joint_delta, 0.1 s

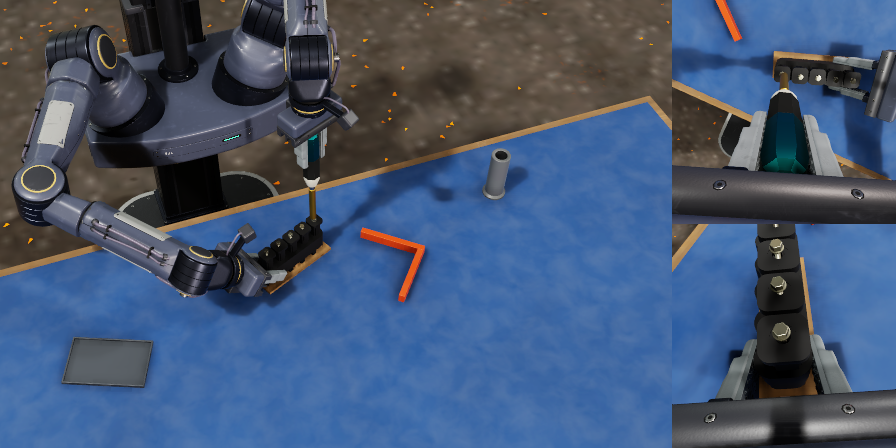R joints 24 87 65 66 -42 69 -83, 531 35 30, -30 70 -65, 92 39 0, 41. L joints -35 29 -23 81 -9 77 39, 490 132 268, 0 1 -100, 38 -92 -1, 30. Torso joints 457. Base. Camera 1579 -242 1469, -59 23 -77, 35 94 1

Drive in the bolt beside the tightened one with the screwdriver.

R501501500499501500498490 L492519506472506514513470 B500500500
